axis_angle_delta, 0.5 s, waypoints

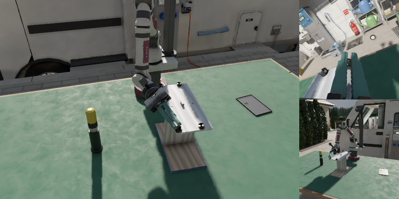R 515 -66 217, 97 20 -14, 8 -80 -59, 6. Camera 1079 -308 745, -78 22 -58, 27 96 0

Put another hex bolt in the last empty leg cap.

position: 0.1 -0.1 0.0; rotation: 0.82 0.58 0.00 2.6; gripper: 0.0
